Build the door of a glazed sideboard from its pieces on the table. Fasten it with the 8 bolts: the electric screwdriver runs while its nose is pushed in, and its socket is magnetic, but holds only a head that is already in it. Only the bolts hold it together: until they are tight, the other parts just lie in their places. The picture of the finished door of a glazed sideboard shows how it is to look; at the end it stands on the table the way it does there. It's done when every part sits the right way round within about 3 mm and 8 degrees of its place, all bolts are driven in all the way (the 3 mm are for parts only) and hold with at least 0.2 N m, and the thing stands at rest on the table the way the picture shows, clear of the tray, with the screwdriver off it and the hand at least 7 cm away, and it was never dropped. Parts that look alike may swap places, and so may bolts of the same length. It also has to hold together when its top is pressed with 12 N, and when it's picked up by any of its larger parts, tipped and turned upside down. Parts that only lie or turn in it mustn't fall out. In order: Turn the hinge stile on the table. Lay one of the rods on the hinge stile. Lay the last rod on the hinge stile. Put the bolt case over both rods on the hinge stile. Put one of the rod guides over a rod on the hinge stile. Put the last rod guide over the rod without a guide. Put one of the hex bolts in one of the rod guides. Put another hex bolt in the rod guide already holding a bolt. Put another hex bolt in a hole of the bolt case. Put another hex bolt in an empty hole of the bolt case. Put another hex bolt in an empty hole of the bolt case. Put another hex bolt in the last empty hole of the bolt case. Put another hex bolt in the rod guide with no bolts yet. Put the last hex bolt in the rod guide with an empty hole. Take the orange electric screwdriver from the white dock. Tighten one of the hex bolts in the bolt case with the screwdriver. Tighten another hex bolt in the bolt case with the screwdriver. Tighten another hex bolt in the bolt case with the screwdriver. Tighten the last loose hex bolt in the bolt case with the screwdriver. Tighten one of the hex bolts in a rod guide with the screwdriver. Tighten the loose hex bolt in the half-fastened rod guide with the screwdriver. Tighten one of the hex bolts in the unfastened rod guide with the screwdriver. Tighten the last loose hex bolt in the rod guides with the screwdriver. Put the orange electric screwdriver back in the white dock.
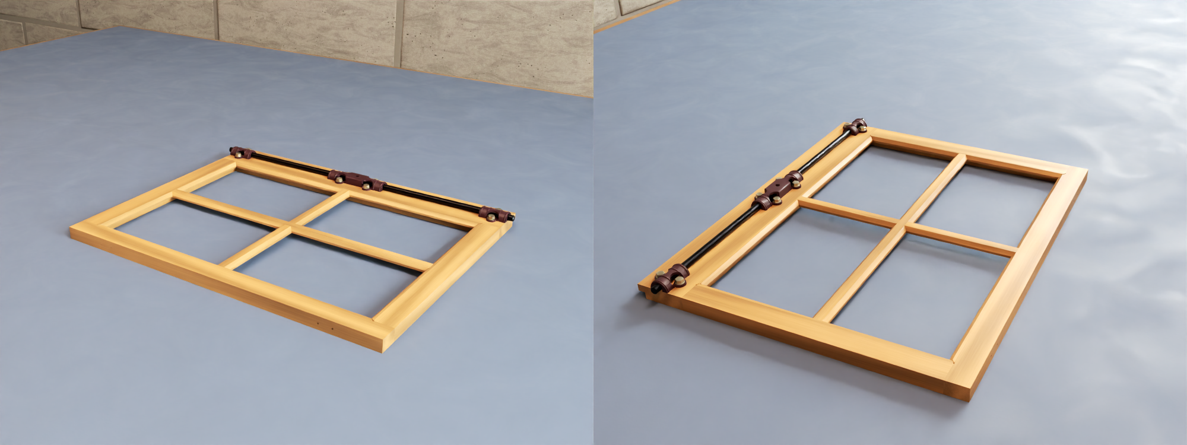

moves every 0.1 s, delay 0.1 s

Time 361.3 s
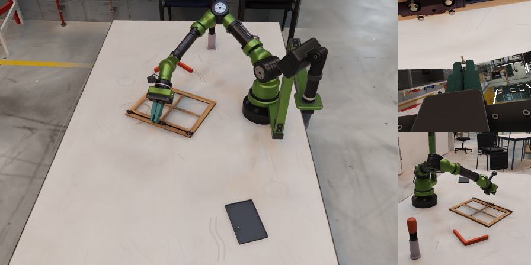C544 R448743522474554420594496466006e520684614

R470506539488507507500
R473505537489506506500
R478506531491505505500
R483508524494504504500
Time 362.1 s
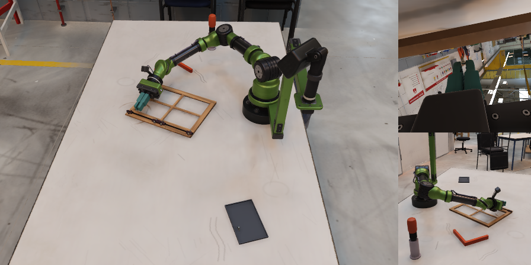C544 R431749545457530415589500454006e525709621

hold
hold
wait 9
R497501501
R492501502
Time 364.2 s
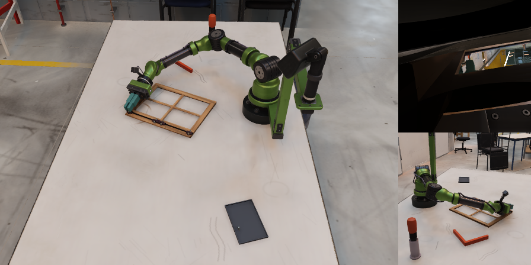C544 R420752547457530415589499454006e517712616

hold
hold
Re495482497
R500501500
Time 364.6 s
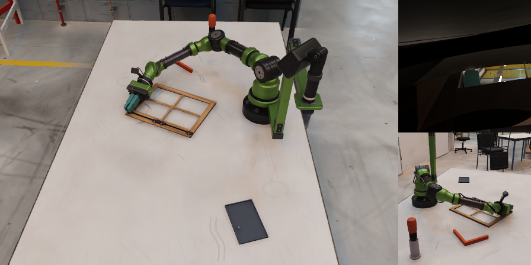C544 R421752547457530415589499455006e516709615

R500503501
R500506500
R500504500
hold
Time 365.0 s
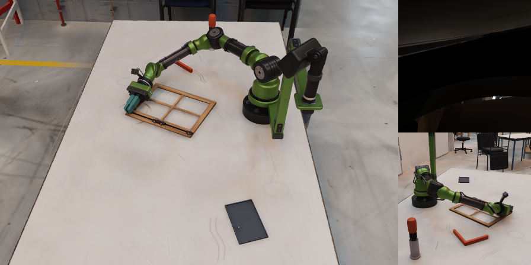C544 R420754547457530415589499454006e515708615

hold
hold
Re499496499
hold
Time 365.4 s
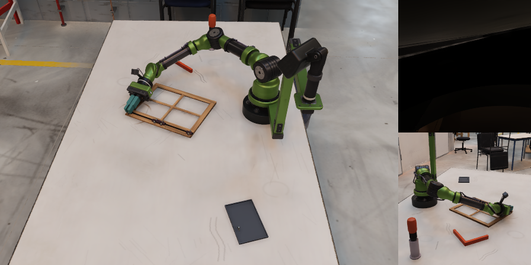C544 R420754547457530415589500454006e515708615

R499500500
hold
hold
R500500500500500500514
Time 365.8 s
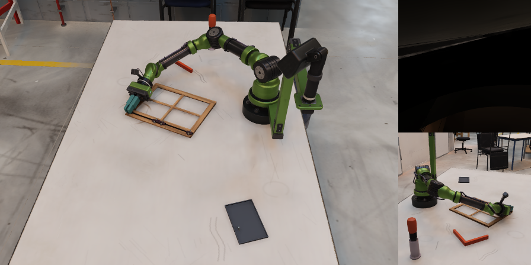C544 R420754547457530415589499454006e515707615

R500500500500500500505
hold
hold
hold
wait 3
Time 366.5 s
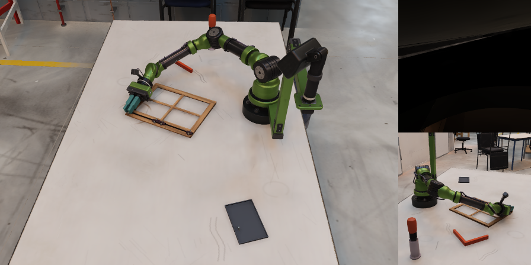C544 R420754547457530415589499454011e515707615

hold
hold
R500497500
R500492500
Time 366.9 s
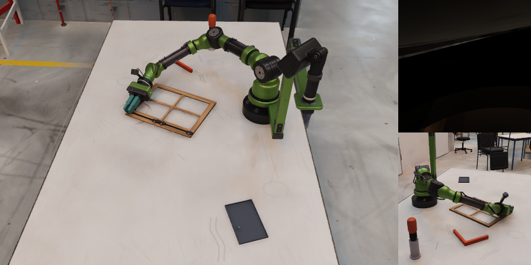C544 R420753547457530415589499455011e515707615

R504489499
R511490498
R518492497
R523494497
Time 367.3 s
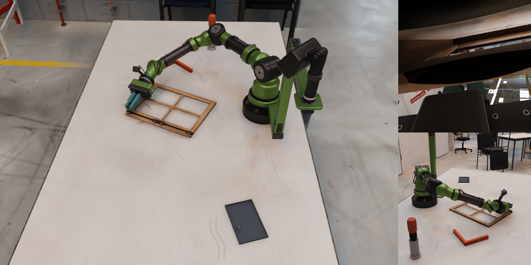C544 R425749546457530415589499454011e518703617

R522497497
R516498498
R509499498
hold
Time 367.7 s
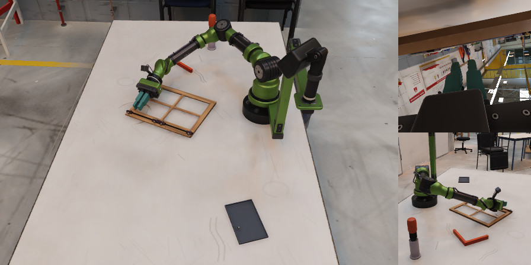C544 R432748545456530415589500454011e524701620

R501500500
hold
R500500500
hold
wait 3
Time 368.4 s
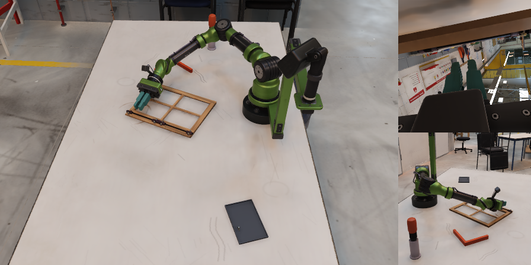C544 R432748545457530415589499454011e524701620

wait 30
R501498499500500500511
R502493497501499501500
R506489491503497503500
R514489479506494506500
R522490468509490509500
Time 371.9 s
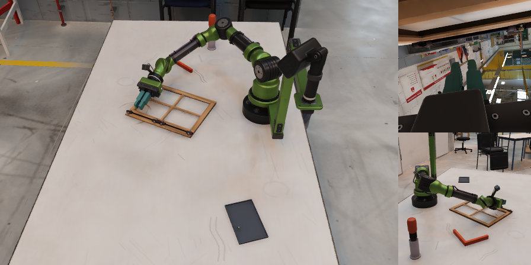C544 R434745542458532415590504457019e524697620

R528492461512487511500
R530493458513485513500
R531494457513483514500
R531495457514481515500
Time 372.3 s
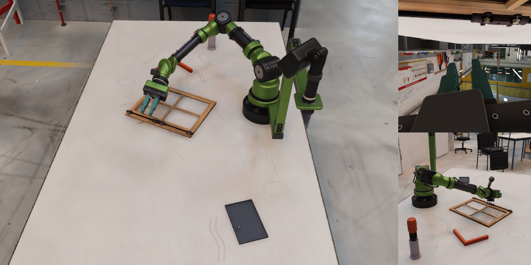C544 R446741525469541414594526479022e521687616

R531494457515479517500
R530493456515477519500e484474476
R530494455514476519500
R529497455514475520500
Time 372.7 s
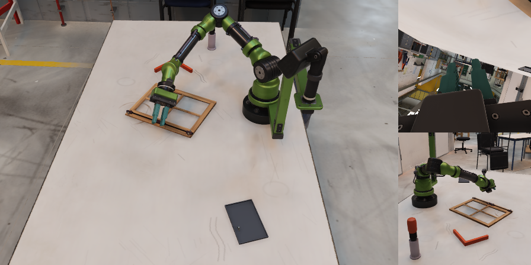C544 R459739506484554417584551517022e514676605

R528499457514474520500
R528499459513473520500
R528498460512472520500
R528498461511472520500
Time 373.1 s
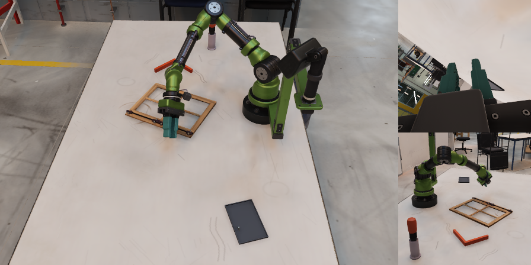C544 R472738487497567426551565557022e508664587

R526498461510472521500
R525499460509472520500
R527501460509472520500
R528502461509471520500e498491454
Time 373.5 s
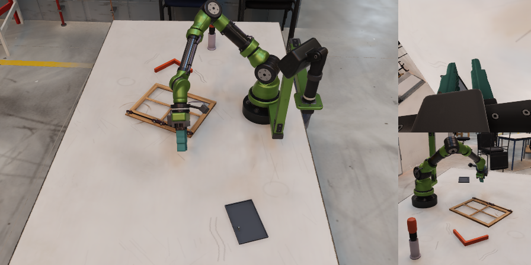C544 R483738469504578438501562578022e505657567

R528503462508470520500
R527503461507470519500
R527503461507471519500
R527503460506471519500
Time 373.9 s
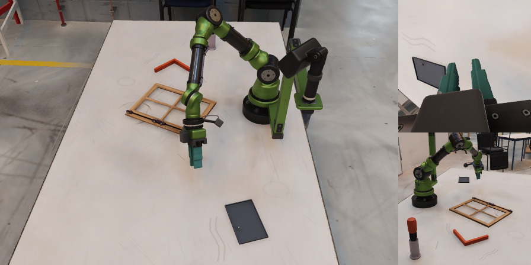C544 R496739452505586450449545573022e506655547

R528504459506470519500
R530505459505470518500
R530505459505471516500
R529505459504473516500
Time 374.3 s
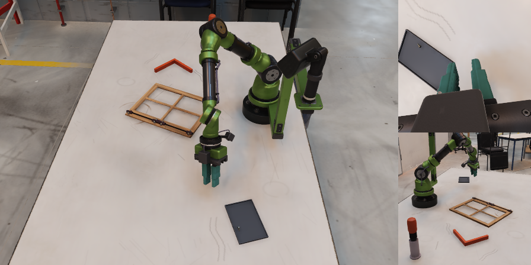C544 R508741435501591459413520544022e509657526

R529507458503474515500e513516457
R529509459503476514500
R527510461503478512500
R524512465502480510500
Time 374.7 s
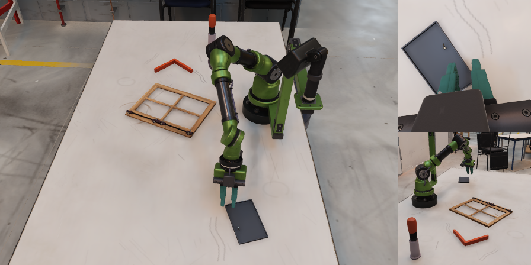C544 R521745417495593464400498508022e516665508

R517516475501484508500
R510517485501489506500
R504516494500495503500
R501512499500498501500
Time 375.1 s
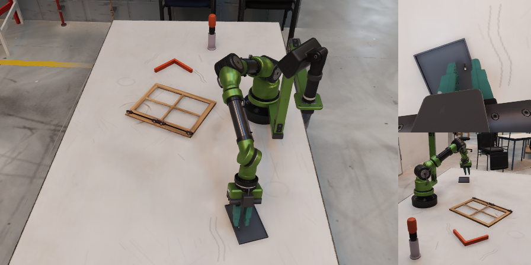C544 R527751407493594465402487487022e520671499

hold
R500501500
hold
hold
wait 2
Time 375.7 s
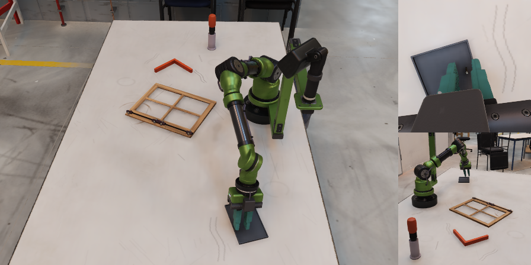C544 R527754407493593465402487486022e520672499

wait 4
R499502500500500500489
R498506500499500501500
R498508500
R499508501
R500507500
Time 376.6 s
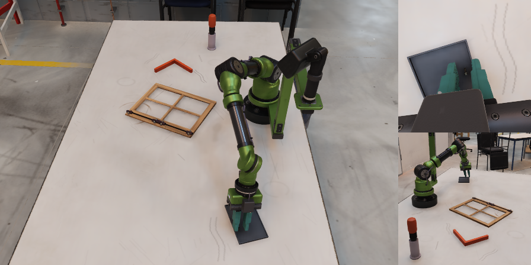C544 R527756407492593464402486486019e520673498

R500507500
R500505500
hold
R500500500500500500489
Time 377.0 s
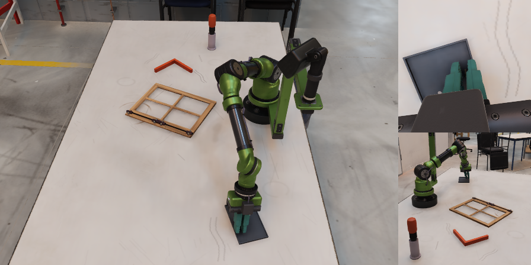C544 R527759407492593464402486486011e520674498

hold
hold
hold
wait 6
R500496501
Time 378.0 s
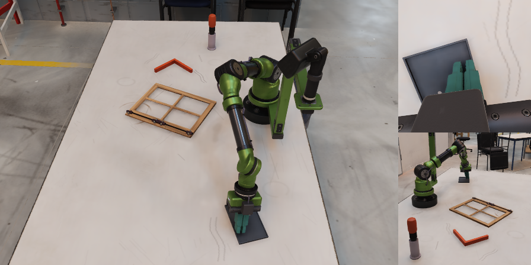C544 R527758407492593464402486486006e520674498

R501490503
R502493506
R503502508
R502506507
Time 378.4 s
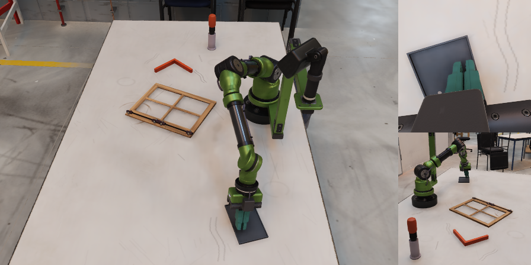C544 R528757410492593464402486486006e520671500

R501507503
R500505500
hold
hold
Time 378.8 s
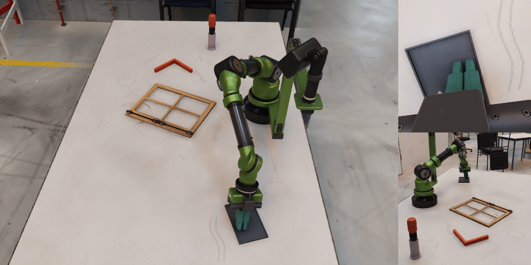C544 R528759410492593464402486486006e520671500

hold
hold
R500500500500500500514
R500500500500500500505
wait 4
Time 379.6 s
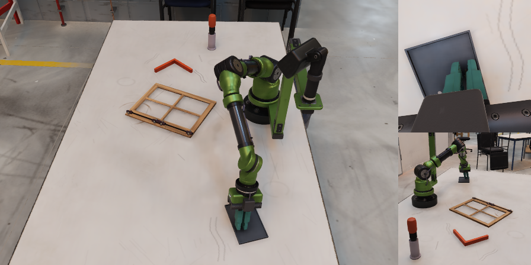C544 R528759410492593464402486486011e520671500

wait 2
R500499500500500500511
R500495500
R500490500
R500488501
R500490501
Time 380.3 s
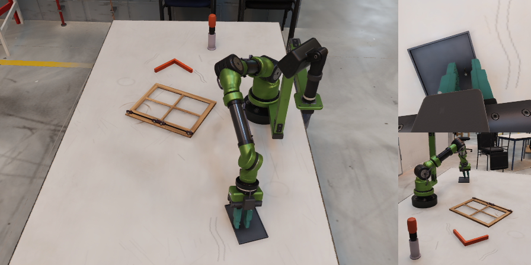C544 R528755410492593464402486486022e520670501

R501494500
hold
hold
hold
Re516488497
